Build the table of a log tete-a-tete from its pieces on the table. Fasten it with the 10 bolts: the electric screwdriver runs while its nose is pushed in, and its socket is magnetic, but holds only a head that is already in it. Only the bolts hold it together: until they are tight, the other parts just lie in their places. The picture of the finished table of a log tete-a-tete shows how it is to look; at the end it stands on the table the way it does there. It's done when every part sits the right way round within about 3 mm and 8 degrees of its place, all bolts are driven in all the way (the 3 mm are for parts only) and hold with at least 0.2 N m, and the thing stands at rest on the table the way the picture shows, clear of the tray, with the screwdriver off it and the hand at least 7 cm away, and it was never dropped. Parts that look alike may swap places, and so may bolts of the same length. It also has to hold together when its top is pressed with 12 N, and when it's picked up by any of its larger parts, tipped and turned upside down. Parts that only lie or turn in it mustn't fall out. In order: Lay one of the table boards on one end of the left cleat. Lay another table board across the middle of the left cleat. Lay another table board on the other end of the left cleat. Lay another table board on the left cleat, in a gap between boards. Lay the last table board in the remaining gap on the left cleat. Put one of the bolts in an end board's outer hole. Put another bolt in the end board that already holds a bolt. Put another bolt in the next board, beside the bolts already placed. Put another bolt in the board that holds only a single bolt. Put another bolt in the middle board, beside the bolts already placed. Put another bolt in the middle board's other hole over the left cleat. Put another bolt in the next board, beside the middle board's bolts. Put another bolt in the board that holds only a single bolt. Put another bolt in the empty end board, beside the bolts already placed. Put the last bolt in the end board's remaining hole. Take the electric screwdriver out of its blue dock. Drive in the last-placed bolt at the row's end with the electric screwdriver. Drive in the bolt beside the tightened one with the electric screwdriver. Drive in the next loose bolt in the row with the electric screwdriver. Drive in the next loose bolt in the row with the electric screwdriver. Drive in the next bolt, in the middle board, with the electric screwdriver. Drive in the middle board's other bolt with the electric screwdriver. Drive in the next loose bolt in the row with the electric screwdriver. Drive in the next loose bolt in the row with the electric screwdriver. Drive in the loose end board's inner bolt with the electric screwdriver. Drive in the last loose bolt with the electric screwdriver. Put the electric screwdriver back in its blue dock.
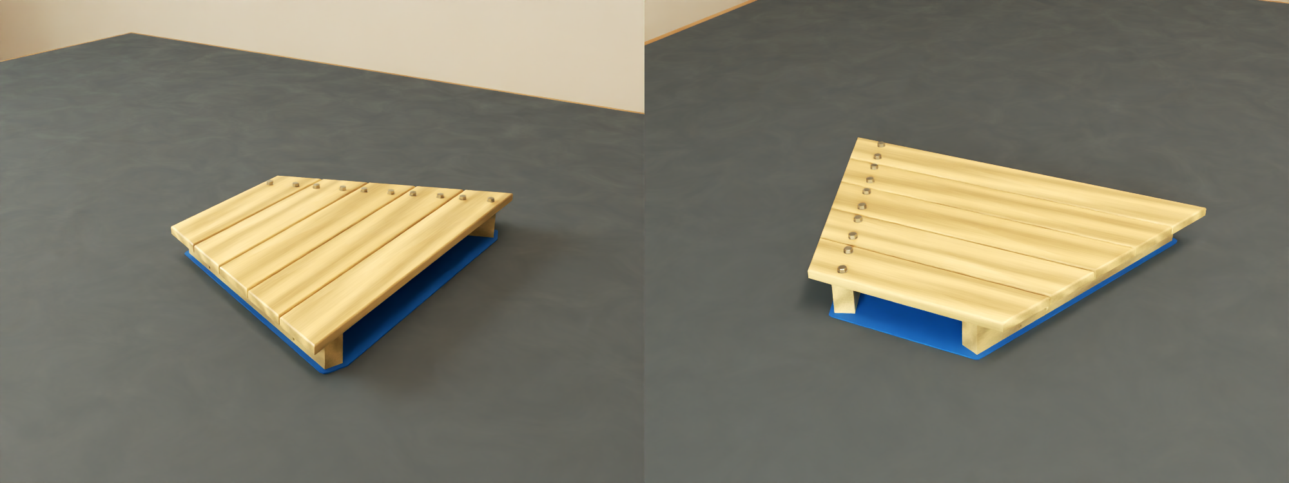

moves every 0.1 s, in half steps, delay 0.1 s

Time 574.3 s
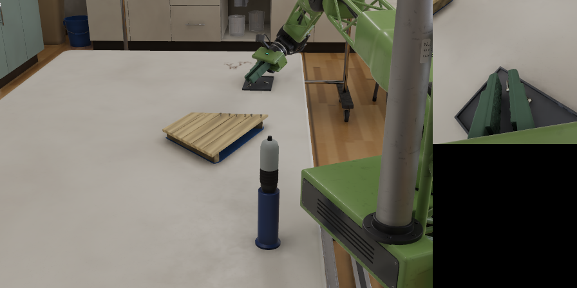C524 R518652727432551446438501579012e574565660

R500516500
R500512500500502500500
R500508500
R500504500
hold
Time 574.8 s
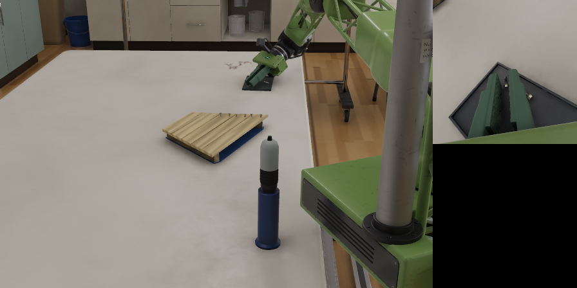C524 R518655727431551448440501580012e575566661

R500502500500500500488
hold
hold
hold
hold
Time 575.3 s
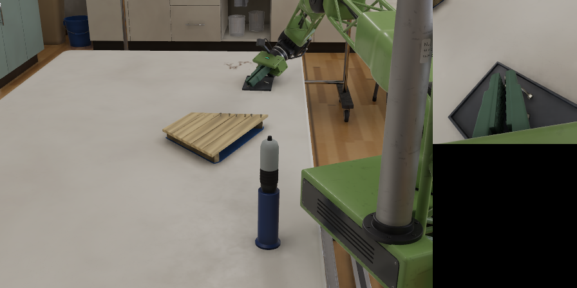C524 R518655727431550448440501580006e575566661

hold
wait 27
R498494500
R497486496502500498500
R496472487503502493500
R492464475504506489500
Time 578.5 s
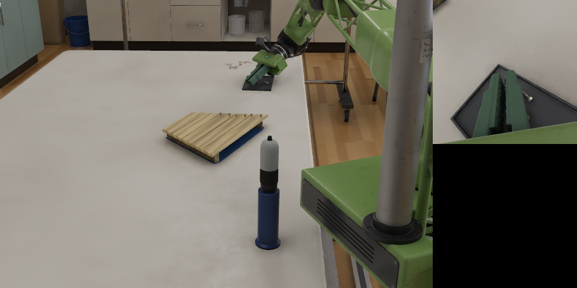C524 R517652726432552449441501581006e574561660

R485464460505510483500
R480470445506512475500
R478476433509514468500
R477480429510514466500
R479482427510514466500
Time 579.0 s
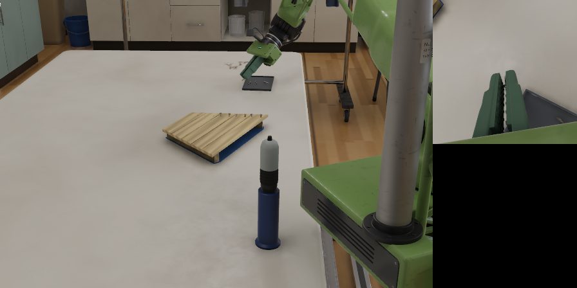C524 R512646713438567459450507587006e569535651

R479484429508516466500
R477486429508516466500
R478490431508516464500
R477492429510516464500
R475492427510516466500
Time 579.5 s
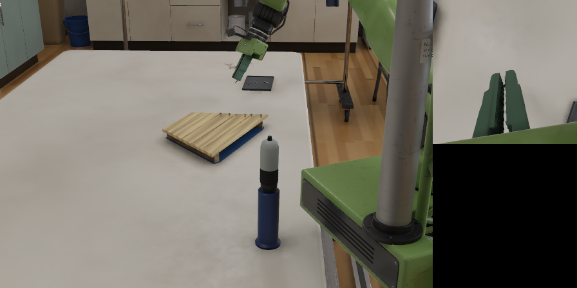C524 R507642694457586473467513594006e558507635

R475492425508516466500
R477494425508516466500
R479496427508516466500
R479496429508516466500
R482498430508514466500
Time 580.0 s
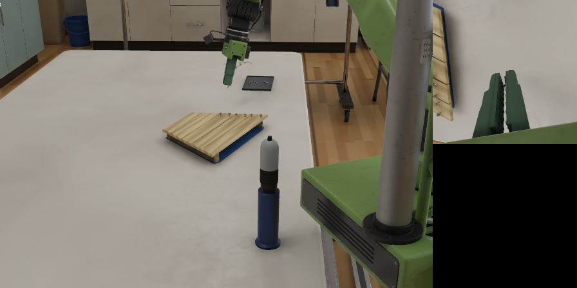C524 R501640674482597486486512598006e543491618

R482496430508514466500
R482498432509516468500
R482500432509516468500
R482504430507514468500
R479506429507514468500
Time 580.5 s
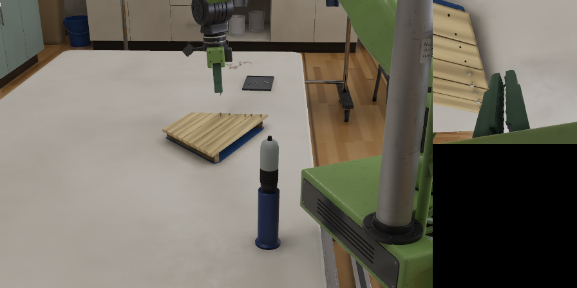C524 R496640656509599494502505600006e528484604

R481512436507514470500
R483518448506512477500
R490520465503508483500
R496516478503504491500
R499508492501502496500
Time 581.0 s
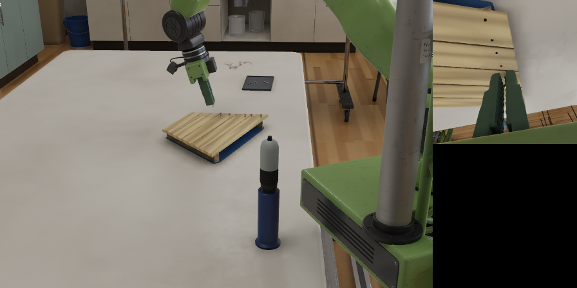C524 R492644642530595498513499599006e513486595

R500502498
hold
hold
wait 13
R500502500
R500510500
